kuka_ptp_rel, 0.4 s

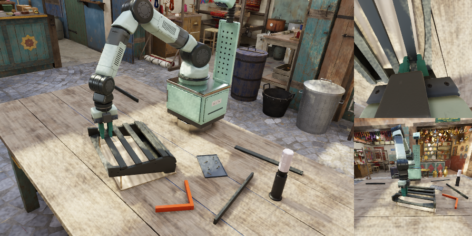R joints 13 52 17 96 -24 36 -57, 514 -41 113, 0 -1 -100, 96 -27 0, 23. Camera 998 838 713, -63 -62 -47, -71 70 5

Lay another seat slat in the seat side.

PTP_REL {A1 -0.16, A2 0.32, A3 -0.10, A4 -0.22, A5 -0.05, A6 -0.12, A7 0.09}
GRIP(9.8)
